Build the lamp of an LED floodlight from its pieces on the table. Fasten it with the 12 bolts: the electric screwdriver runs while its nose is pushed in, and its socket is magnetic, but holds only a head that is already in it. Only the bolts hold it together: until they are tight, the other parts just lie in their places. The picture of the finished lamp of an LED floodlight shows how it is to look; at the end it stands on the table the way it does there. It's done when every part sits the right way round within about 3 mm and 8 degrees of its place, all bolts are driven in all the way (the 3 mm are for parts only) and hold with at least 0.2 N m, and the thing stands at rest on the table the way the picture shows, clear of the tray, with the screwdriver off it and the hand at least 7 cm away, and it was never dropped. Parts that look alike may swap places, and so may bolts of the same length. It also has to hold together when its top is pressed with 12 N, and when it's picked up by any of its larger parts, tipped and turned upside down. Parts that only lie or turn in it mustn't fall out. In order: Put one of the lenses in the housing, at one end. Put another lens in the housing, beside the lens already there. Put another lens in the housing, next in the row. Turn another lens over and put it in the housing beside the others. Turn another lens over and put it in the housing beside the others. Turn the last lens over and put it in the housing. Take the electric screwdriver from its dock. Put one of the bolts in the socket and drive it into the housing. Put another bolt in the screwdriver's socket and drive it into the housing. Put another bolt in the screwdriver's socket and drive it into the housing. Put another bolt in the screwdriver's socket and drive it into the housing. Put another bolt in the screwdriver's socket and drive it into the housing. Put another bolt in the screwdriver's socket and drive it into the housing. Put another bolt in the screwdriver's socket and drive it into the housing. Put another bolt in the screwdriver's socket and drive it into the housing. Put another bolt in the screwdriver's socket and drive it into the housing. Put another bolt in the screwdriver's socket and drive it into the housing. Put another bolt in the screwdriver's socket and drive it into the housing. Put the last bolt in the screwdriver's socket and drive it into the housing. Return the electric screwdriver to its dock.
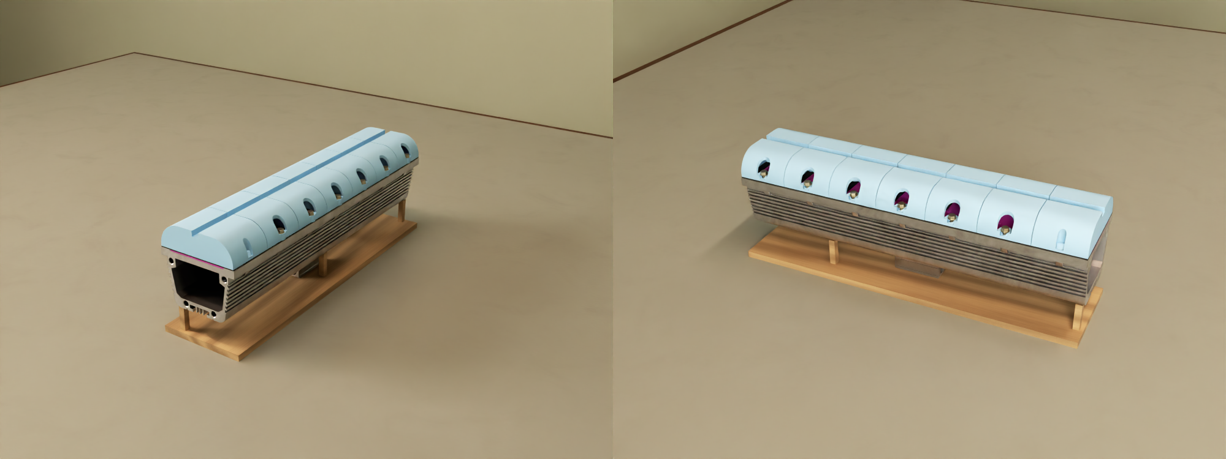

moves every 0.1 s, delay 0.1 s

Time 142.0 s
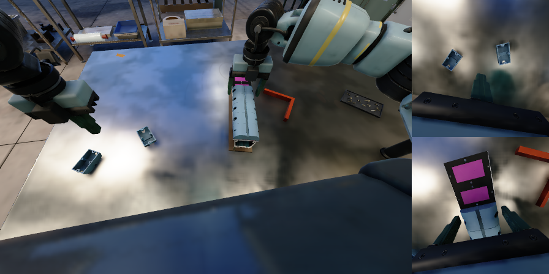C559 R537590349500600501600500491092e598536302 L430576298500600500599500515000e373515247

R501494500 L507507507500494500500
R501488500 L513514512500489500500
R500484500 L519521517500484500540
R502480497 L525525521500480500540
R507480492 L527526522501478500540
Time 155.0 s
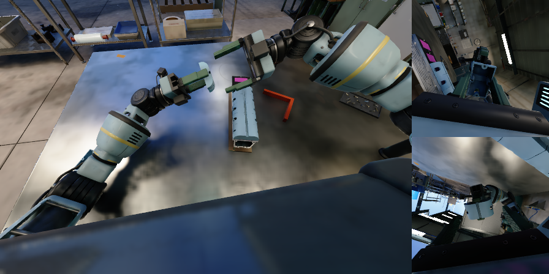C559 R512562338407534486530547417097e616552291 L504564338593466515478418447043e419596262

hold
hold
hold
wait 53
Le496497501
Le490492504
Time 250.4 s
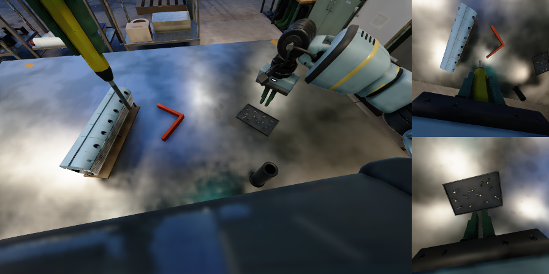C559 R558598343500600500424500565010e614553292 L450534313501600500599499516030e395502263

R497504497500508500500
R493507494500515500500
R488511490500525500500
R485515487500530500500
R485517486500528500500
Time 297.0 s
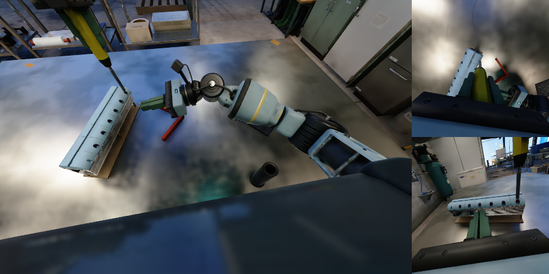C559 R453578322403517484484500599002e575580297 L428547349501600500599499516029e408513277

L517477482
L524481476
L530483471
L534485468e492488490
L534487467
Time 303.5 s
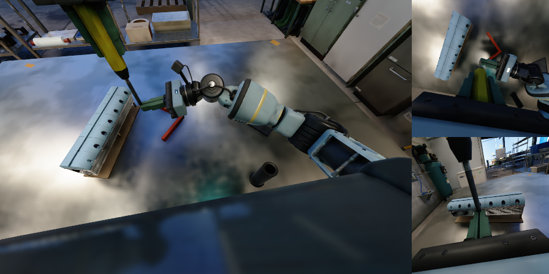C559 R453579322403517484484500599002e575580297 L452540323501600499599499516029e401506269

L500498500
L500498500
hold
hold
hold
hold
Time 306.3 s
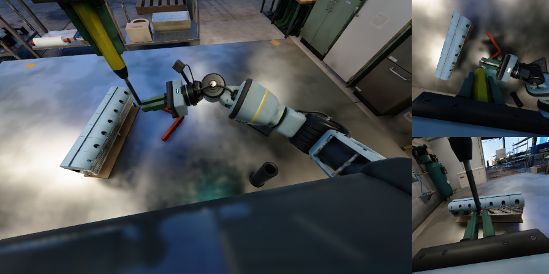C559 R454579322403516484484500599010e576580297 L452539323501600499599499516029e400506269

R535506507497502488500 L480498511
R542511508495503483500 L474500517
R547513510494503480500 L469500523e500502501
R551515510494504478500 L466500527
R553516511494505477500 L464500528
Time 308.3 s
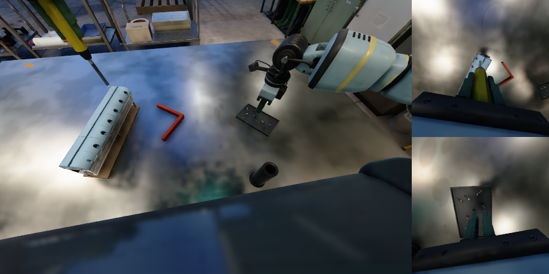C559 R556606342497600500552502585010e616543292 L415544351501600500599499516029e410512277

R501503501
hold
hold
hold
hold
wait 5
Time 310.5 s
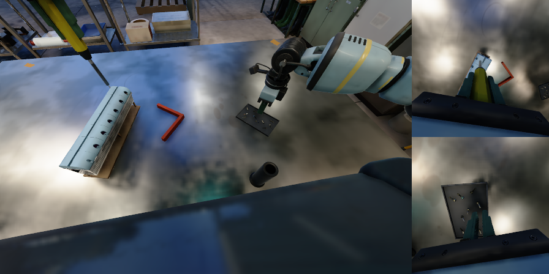C559 R558607342500600499553501585010e615543292 L415544351501600500599499516029e410512277

hold
hold
hold
hold
hold
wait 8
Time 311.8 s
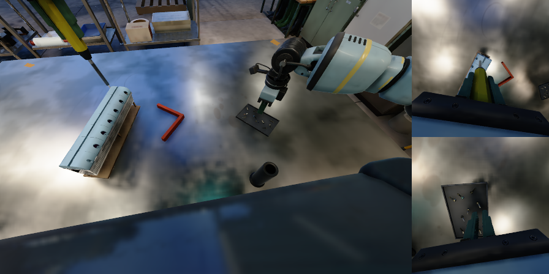C559 R558607342500600499553501585010e615543292 L415544351501600500599499516029e410512277

R500501500
R498502501 L497499500
R496503502 L493500500
R494503503 L490501501
R494504503 L489503501
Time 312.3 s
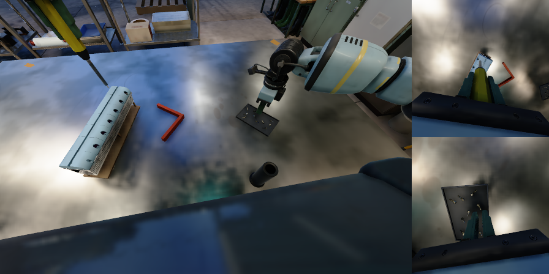C559 R557608343500600499553501585010e615544293 L413544351501600500599499516029e410512277

R496504502 L493506500
R498504501 L497508499
R500504500 L499508499
R501504500 L499506500e496500498
R501503500 L500504500
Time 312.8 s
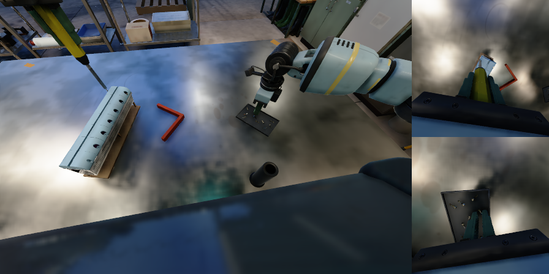C559 R555611344500600499553501585010e613545294 L410549351501600500599499516029e407514277

R500503500 L500502500
hold
L500500499
L501500499
hold
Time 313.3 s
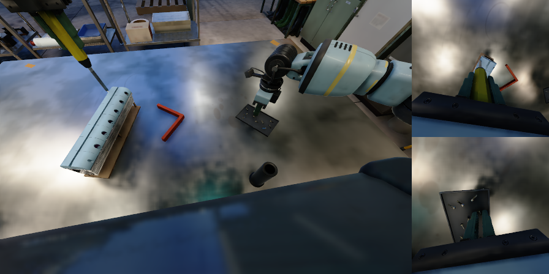C559 R555612344500600500553501585010e613546294 L410551351501600500599499516029e406515277

L500500500
L500501500
hold
L501501500
R500501500500500500496
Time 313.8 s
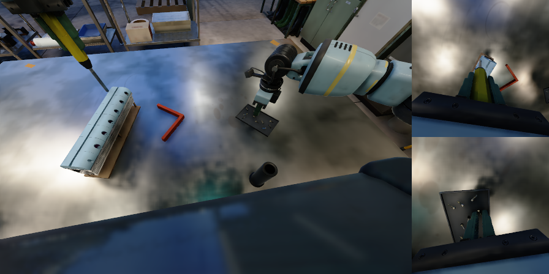C559 R555612344500600500553500585010e613546294 L410551351501600500599499516029e406515277

hold
R499501500500500500497
hold
hold
R500501499
hold
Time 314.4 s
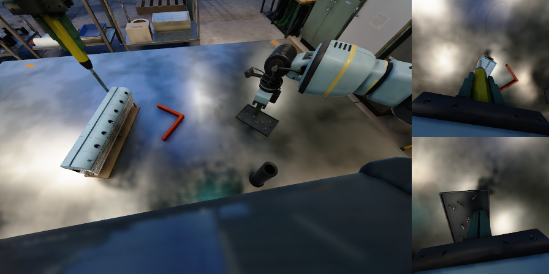C559 R555612344500600500553500585002e612546294 L411552351501600500599499516029e406515277

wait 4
R500500500 L500499500
R500497499 L500501500
R498493499500500501500 L499502500
R491487498500499503500 L499503500
R482483496500497507500 L500503500
R469483493499494512500 L500504500
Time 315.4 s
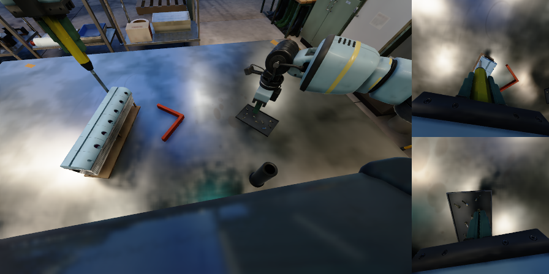C559 R552608343497600500552502586002e613545294 L410553351501600500599499516029e405516276

R458485491499491516500e496500503 L500504501
R450486491499490520500 L499505501
R447486490499490522500 L499505502
R445486488500489523500 L499504501
R443486487501489523500
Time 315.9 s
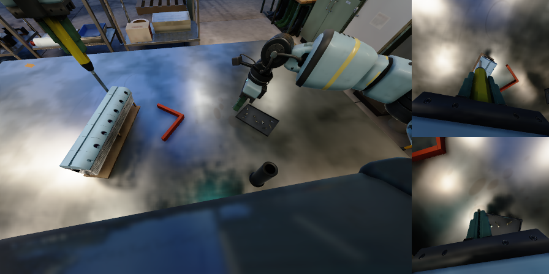C559 R527599338464593495532518593002e610546296 L410553351502600500599498516029e405516277

R444486488502490523500e488514505
R444486490502491523500
R446485490503492524500 L500504501
R447486489504492524500
R448486489505493524500
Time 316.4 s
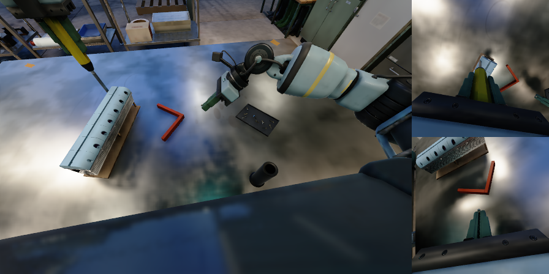C559 R497591332429570489506521598002e603555299 L410553351501600500599499516029e405516276

R448485489505494524500
R448483488506494524500e475526501 L499504501
R449482487506495523500 L499505501
R450482488506497522500
R453484489505497520500
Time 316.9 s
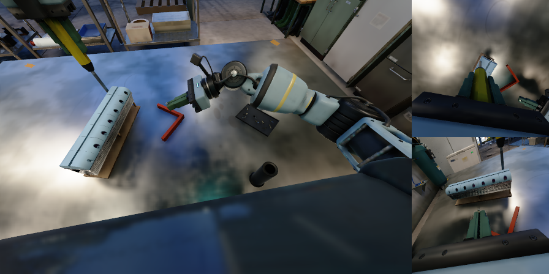C559 R469582326407535485487508599002e590569299 L410553351501600500599499516029e405516277

R462489492504498515500
R472494495503499509500
R483498497502500505500
R491500499 L500504500
R497501500
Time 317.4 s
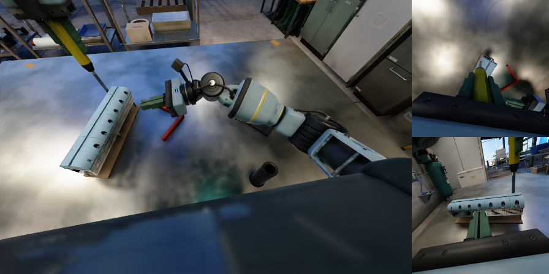C559 R453578322403516484484499599002e575580298 L410554351501600500599499516029e405517276

hold
L499504501
hold
hold
L499504500
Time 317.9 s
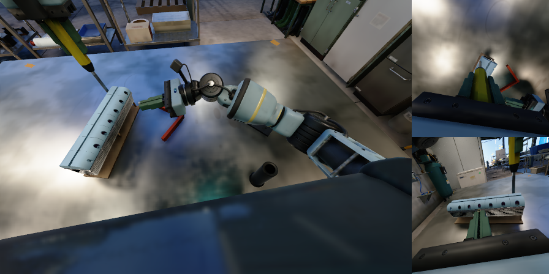C559 R452578322403516484484499599002e574580298 L410554351501600500599499516029e404517276

L499505500
hold
L500504501
L500504501
hold
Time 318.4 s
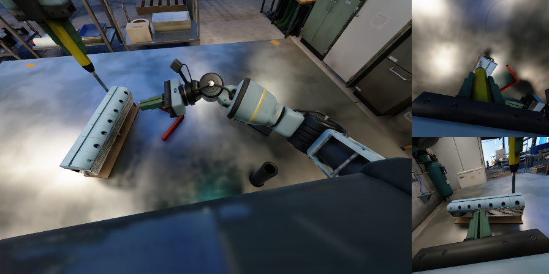C559 R452578322403516484484499599002e574580298 L410554351501600500599499516029e404517276

hold
hold
hold
L500504500
hold
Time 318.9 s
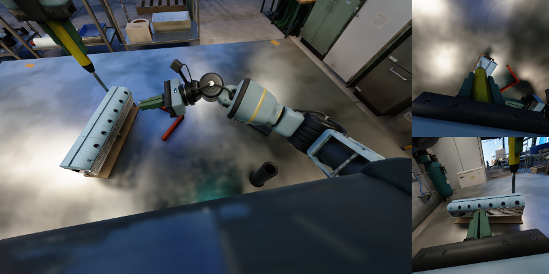C559 R452578322403516484484499599002e574580298 L411554351501600500599499516029e404517276

hold
hold
L499505501
hold
hold
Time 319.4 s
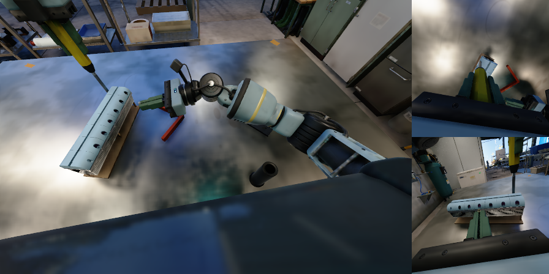C559 R452578322403516484484499599002e574580298 L410554351501600500599499516029e404517276

hold
hold
hold
hold
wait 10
L499504500
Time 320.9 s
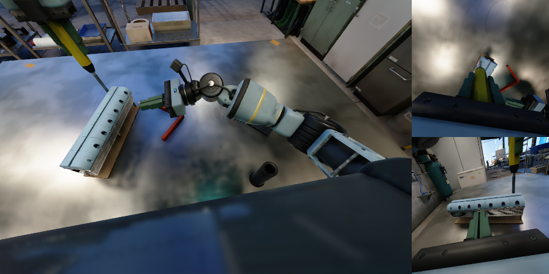C559 R452578322403516484484499599002e574580298 L410554351501600500599499516029e404517276

L499501500
L499497500
L499491501
L499484501
L502476499
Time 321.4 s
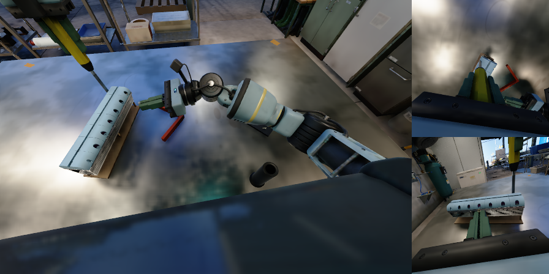C559 R452578322403516484484499599002e574580297 L410552351502600500599498516029e405516276

L507476496
L511480493e501487495
L517483488
L527486482
L535488477
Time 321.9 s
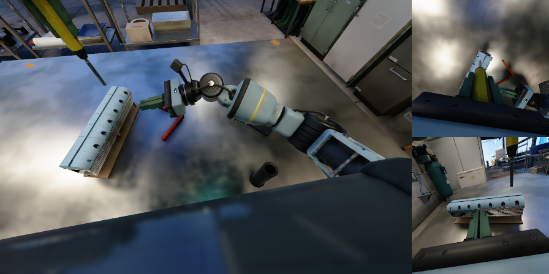C559 R452578322403516484484499599002e574580297 L416541347501600500599499516029e406510275

L540490475
L541490475e495491492
L541490476
L540489476
L537490477
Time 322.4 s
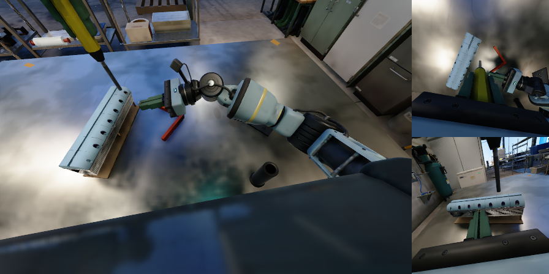C559 R452578322403516484484499599002e574580297 L438536334501600500599499516029e401506270

L532491479
L525494484e504492499
L517498489
L509501495
L504502499
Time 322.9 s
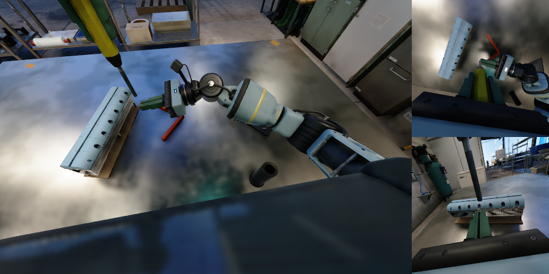C559 R452578322403516484484499599002e574580297 L451534325501600500599499516029e403503269

L501500501
hold
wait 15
L500500499
L500502497
L499504496
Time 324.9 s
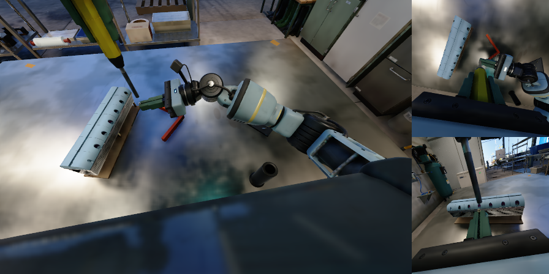C559 R452578322403516484484499599002e574580297 L452534325501600500599499516029e403503270

L499506496
L500506498
L501506499
L500505500
L500504500
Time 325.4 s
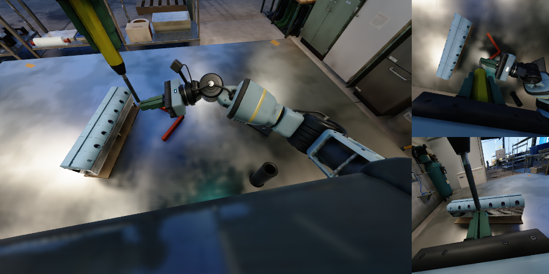C559 R452578322403516484484499599002e574580297 L452538323501600500599499516029e401505269

R500499500 L500504500
L500504499
hold
L500504499
L500505500
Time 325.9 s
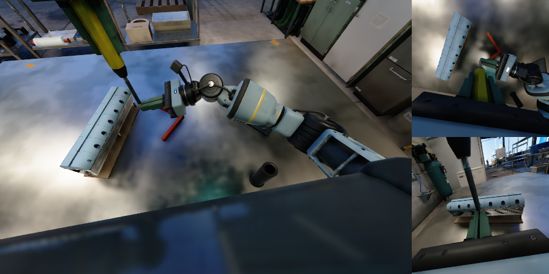C559 R452579322403517484484499599002e574580297 L452539323501600500599499516029e400506269

hold
hold
hold
L500501500
L499499500
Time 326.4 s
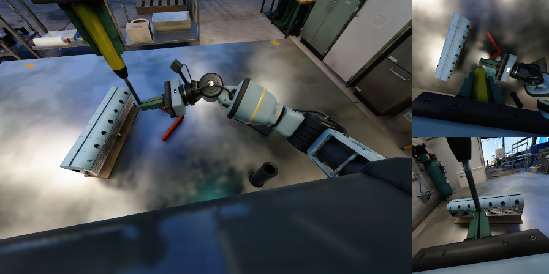C559 R452579322403517484484499599001e574580298 L452540323501600500599499516029e400506269

L499498499
L499499499
hold
L500500500
hold
hold
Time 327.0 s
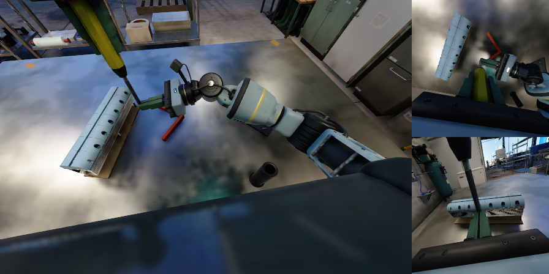C559 R452578322403517484484499599001e574580297 L452539323501600500599499516029e400506269

hold
hold
hold
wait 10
R500500500500500500514
R500500500500500500509
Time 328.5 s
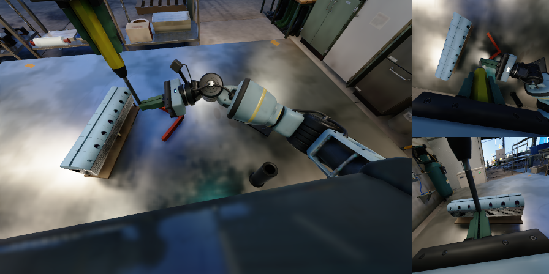C559 R452578322403517484484499599001e574580297 L452539323501600500599499516029e400506269

hold
hold
hold
R503500500 L499497500
R507500500 L497496500
R517501502499500497500 L490496502
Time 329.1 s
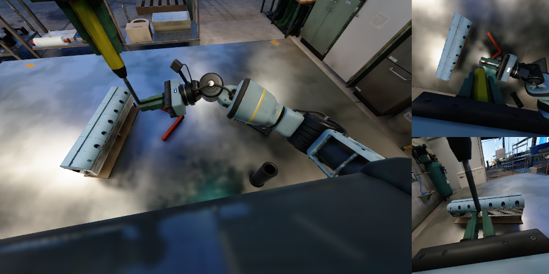C559 R452578322403517484484499599010e574580297 L451539323501600499599499516029e400506269

R528503503497501494500 L481497506
R539507504496502489500 L471499513e493501496
R546512503494503484500 L464502519
R550513503493504481500 L460504523
R552515503492504480500 L460508525
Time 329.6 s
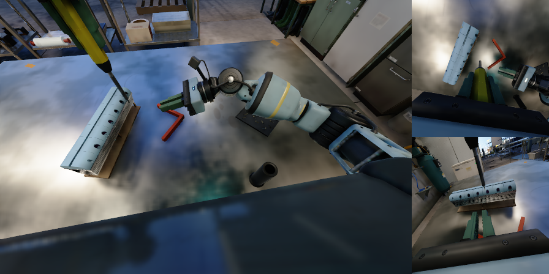C559 R469581324406531486488508599010e590573298 L439539329501600500599499516029e397507268

R553515504493504479500 L467509521
R552516504493505479500 L476509515
R552515503494507479500 L486506508
R554515502494507479500e527475492 L495504503
R555513502495508479500 Le500498499
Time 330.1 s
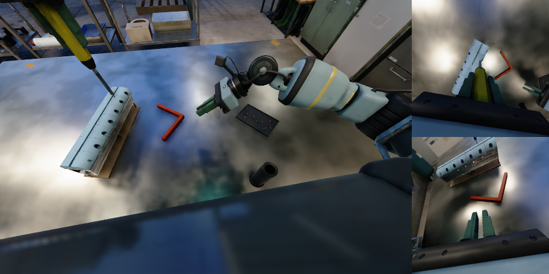C559 R498590325423563489505523597010e608559294 L423544339501600500599499516029e397511269

R554510503495508479500 L500499500
R553509504496509480500
R554511504496510480500
R555511505497510479500
R554512504498510479500
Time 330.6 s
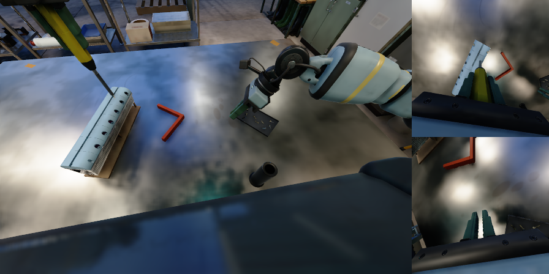C559 R528596327450586493531525592010e620549288 L423545339501600500599499516029e397511269

R555512503499510480500
R556509503500511480500
R554510502501511481500
R550511502501510483500
R539513501500508486500e507496494
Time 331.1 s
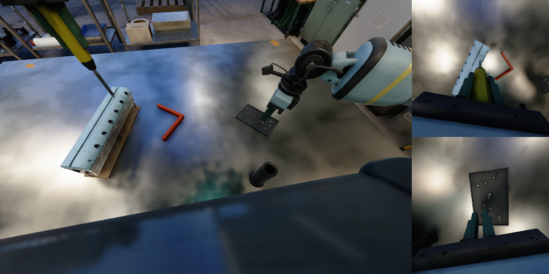C559 R558602328484599499556510582010e627545281 L423544339501600500599499516029e397511269

R526513501500506490500 Le501500500
R513510501501503494500
R504506502
R501505500
hold
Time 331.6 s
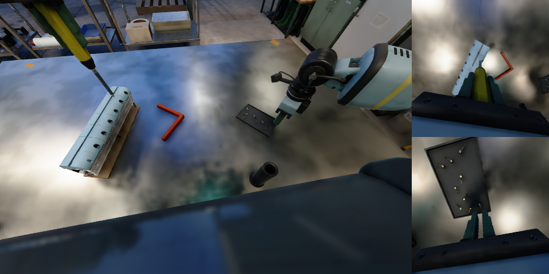C559 R571607329500600500565500576010e629543279 L423544339501600500599499516029e397510269

hold
hold
hold
hold
hold
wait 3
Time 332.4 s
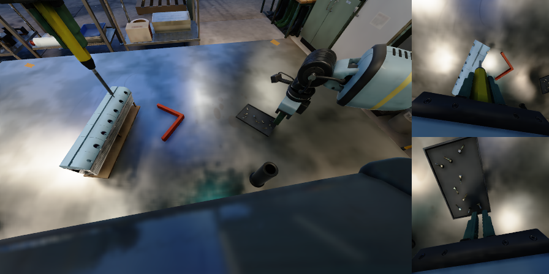C559 R571608329500600500565500576010e629543279 L423544339501600500599499516029e397510269

hold
hold
hold
hold
hold
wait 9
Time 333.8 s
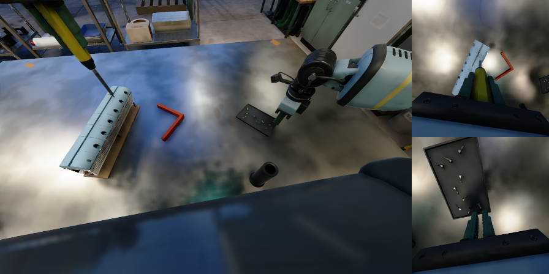C559 R571608329500600500565500576010e629543279 L423544339501600500599499516029e397510269

hold
hold
hold
hold
hold
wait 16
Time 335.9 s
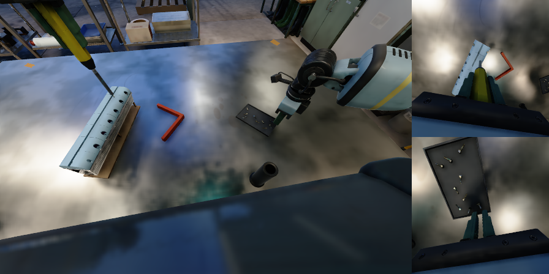C559 R571608329500600500565500576010e629543279 L423544339501600500599499516029e397510269

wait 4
R499501500 L502500500
R497503502 L507501500
R496504503 L509503500
R496505504 L507506500
R497506503 L504508499
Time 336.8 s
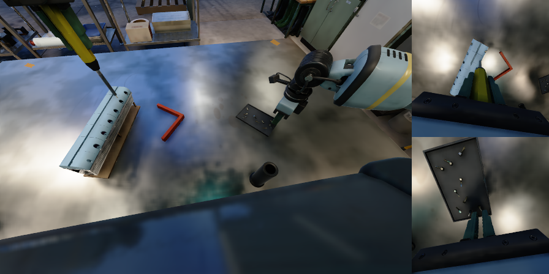C559 R570609330500600500565500576010e628543280 L426545339501600500599499516029e397511270

R499506502 L502509498
R500505501 L501508498
R500504500 L500505499
R501503500 L500503500
L500501501
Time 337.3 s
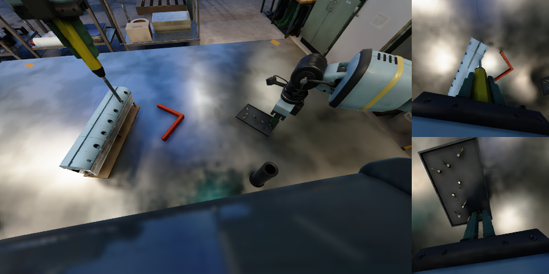C559 R569612331500600500565500576010e627544281 L427550338501600500599499516029e396513270

L500501501
hold
L500501500
hold
L501501500
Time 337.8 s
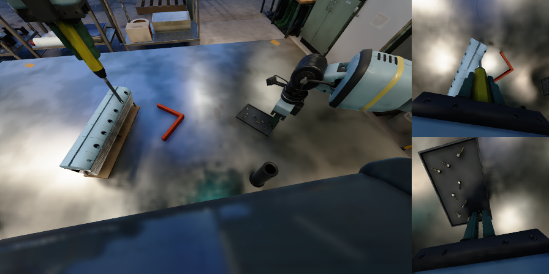C559 R569612331500600500565500576010e627545281 L427550338501600500599499516029e396514270

L501501499
R500501500500500500496
L500499500
R501501499500500500497
hold
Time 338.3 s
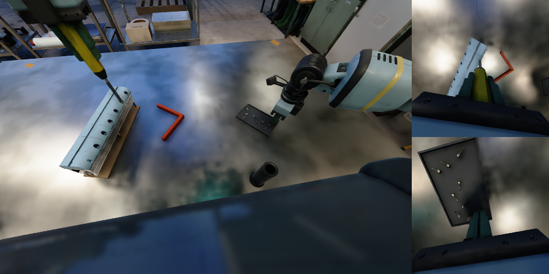C559 R569612331500600500565500576002e627545281 L427551338501600500599499516029e396514270

hold
R500501500
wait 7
R500499500 L500500500
R500497500 L500502500
R497491500500499501500 L500504500
R492486499499498503500 L499504500
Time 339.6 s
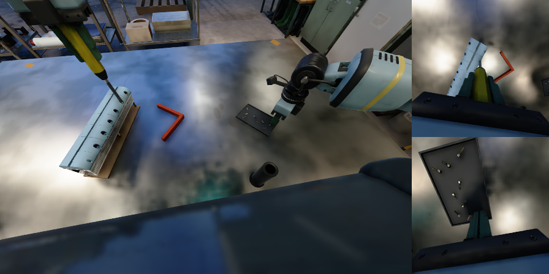C559 R569611331500600500564500576002e627544281 L427552338501600500599499516029e396514270

R482484498499496506500 L499503500
R471485497499494510500 L499505500
R461485497499492514500 L500506500
R454485496499490517500
R450487496500489518500
